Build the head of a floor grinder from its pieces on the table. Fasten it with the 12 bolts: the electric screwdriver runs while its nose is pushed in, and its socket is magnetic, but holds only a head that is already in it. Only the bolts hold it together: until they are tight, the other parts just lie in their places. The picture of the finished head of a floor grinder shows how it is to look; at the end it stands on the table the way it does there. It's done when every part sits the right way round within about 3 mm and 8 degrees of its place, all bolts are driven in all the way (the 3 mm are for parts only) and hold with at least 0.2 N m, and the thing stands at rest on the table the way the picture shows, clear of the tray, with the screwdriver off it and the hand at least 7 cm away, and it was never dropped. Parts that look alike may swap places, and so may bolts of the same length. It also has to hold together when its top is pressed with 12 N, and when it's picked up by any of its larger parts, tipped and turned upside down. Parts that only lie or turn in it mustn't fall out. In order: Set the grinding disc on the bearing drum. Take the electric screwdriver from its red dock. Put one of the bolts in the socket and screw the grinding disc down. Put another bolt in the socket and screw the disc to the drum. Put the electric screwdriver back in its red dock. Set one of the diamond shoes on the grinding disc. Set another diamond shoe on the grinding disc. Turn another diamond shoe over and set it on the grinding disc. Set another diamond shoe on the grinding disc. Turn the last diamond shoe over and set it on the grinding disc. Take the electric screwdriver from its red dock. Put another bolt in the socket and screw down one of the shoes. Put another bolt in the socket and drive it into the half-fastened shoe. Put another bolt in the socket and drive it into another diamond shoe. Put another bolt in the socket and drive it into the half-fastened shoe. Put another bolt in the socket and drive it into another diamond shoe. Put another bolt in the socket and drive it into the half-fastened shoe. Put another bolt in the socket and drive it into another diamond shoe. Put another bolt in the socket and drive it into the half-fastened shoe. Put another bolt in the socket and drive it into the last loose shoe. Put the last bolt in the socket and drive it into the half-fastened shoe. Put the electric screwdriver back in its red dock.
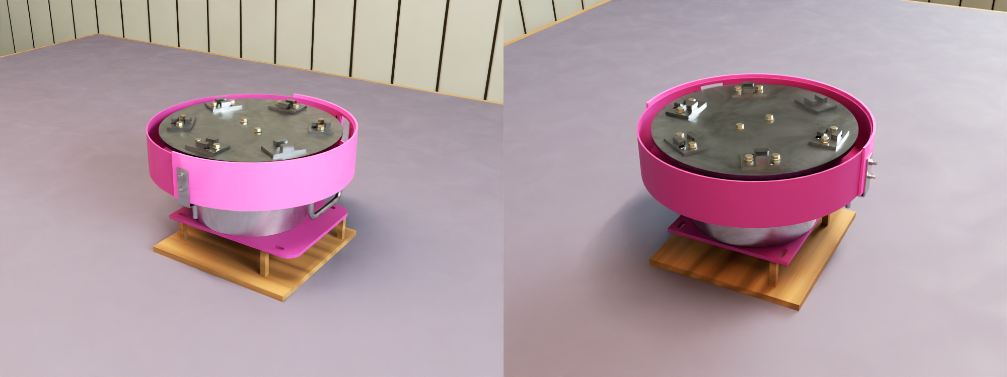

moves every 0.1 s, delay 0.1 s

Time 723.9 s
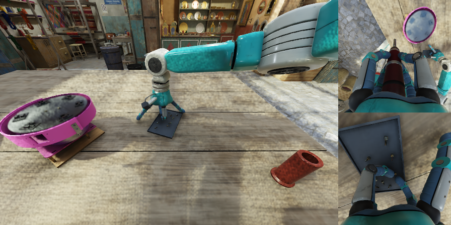C539 R496576340500600500474500597008t500490611i596500608m500511611r408500612e560508311 L413476275500600500466500594023t500519622i520500623m500483622r484500623e380416210 E480538

R500502500r501500500 Lt501475484i464508474m508525484r529509480
R501503500r501500501 Lt501475484i464508473m508525484r529509480
R501503499r501500501 Lt501475484i464508473m508525484r529509480
Rr497500496 Lt501475484i464508473m508525484r529509480
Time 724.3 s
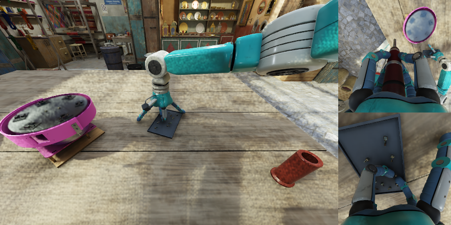C539 R495578341501600500474500597007t500490611i596500608m500510611r406500610e559508311 L413476275500600500466500594023t500519622i520500623m500483622r484500623e380416211 E480538

Rt500504500m500496500r498500498 Lt501475484i464508474m508525484r529509480
Lt501475484i464508474m508525484r529509480
Rt500504501m500496501 Lt501475484i464508473m508525484r529509480
Rt500504501m500496501 Lt501475484i464508473m508525484r529509480
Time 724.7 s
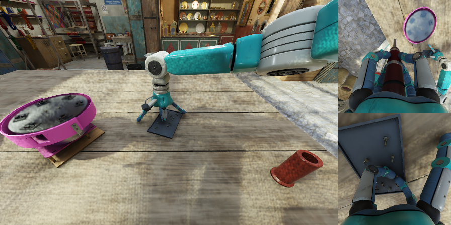C539 R495578341501600500474500597001t500493610i596500608m500508610r405500609e559509311 L413476275500600500466500594023t500519622i520500623m500483622r484500623e380416210 E480538

Rt500499500m500499500 Lt501475484i464508473m508525484r529509480
Rt500502498i498500502m500496497r501500501 Lt501475484i464508474m508525484r529509480
R501500499r502500502 Lt501475484i464508474m508525484r529509480
R501495499t500503499i497500503m500496498r503500503 Lt502475484i464508473m508525484r529509480
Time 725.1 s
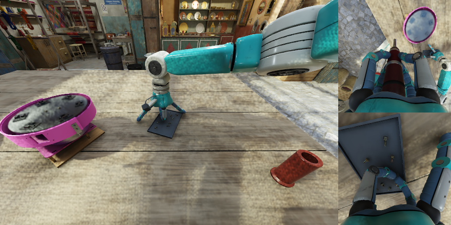C539 R495578341500600500474500597000t500494610i596500608m500506610r404500609e559509311 L413476275500600500466500594023t500519622i520500623m500483622r484500623e380416210 E480538

R501489499i495500504m500495497r504500503 Lt502475484i464508473m508525484r528509480
R501483500t500504498i495500504m500494497r504500503 Lt502475484i464508473m508525484r528509480
R500483500t500505497i495500504m500493496r503500502 Lt502475484i464508473m508525484r528509480
R500490499t500505496i495500504m500493495r505500504 Lt502475484i464508473m508525484r528509480
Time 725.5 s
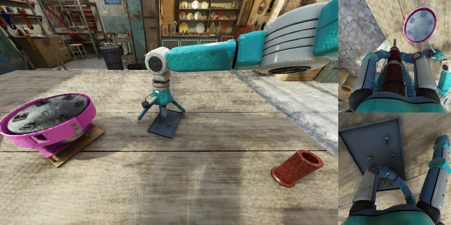C539 R496574340500600500474500597000t500494611i591500612m500506610r409500613e561507312 L413476275500600500466500594023t500519622i520500623m500483622r484500623e380416210 E480538

Rt500506495i494500504m500491494r506500504 Lt502475484i464508473m508525484r528509480
Rt500507495m500490493 Lt502475484i464508473m508525484r528509480
Rt500508494i495500503m500490492r504500503 Lt502475484i464508473m508524484r528509480
Ri495500503m500489491r505500503 Lt502475484i464508473m508524484r528509480
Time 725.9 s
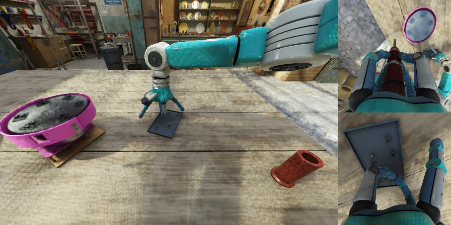C539 R496572340500600500474500597000t500495611i585500617m500506611r414500617e561506312 L413476275500600500466500594023t500519622i520500623m500483622r484500623e380416210 E480538

Rt500508493i494500503r505500503 Lt502475484i464508473m508524484r528509480
Ri495500503r502500501 Lt502475484i464508474m508524485r528509481
Ri496500502r502500501 Lt502475484i464508474m508524485r528509481
Ri496500502r502500501 Lt502475484i464508474m508524485r528509481
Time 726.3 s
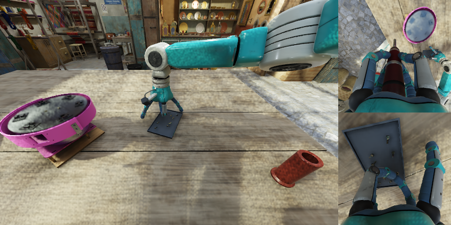C539 R496572340500600500474500597000t500495611i580500620m500506611r419500619e561507312 L413476275500600500466500594023t500519622i520500623m500483622r484500623e380416210 E480538

Lt502475483i464508473m508524484r528509480
Rr503500501 Lt502475484i464508473m508524485r528509481
Lt502475484i464508473m508524484r528509480
Rr502500501 Lt502475485i464508474m508524485r528509481
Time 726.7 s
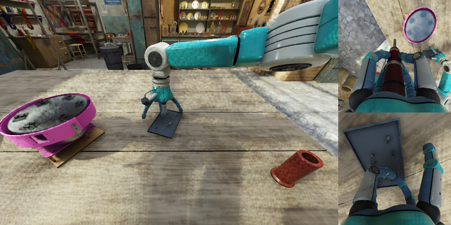C539 R496572340500600500474500597000t500495611i576500622m500506611r421500620e561507312 L413476275500600500466500594023t500519622i520500623m500483622r484500623e380416210 E480538

Ri499500500r503500501 Lt502475485i464508474m508524485r528510481
Lt502475485i464508474m509524485r528510481
Lt502475484i464508473m509524485r528510481
Lt502475484i464508473m509524485r528510481
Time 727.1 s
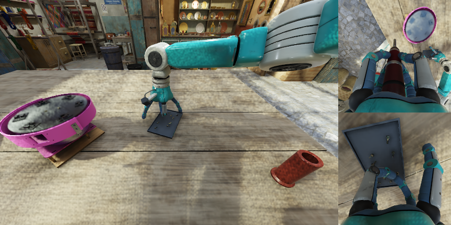C539 R496572340500600500474500597000t500495611i575500622m500506611r424500622e561507312 L413476275500600500466500594023t500519622i520500623m500483622r484500623e380416210 E480538

R500499497 Lt502475484i464508474m509524485r528510481
R501501495 Lt502475484i464508474m509524485r528510481
R501502495 Lt502475484i464508473m509524485r528510481
R500503496 Lt502475484i464508473m509524485r528510481
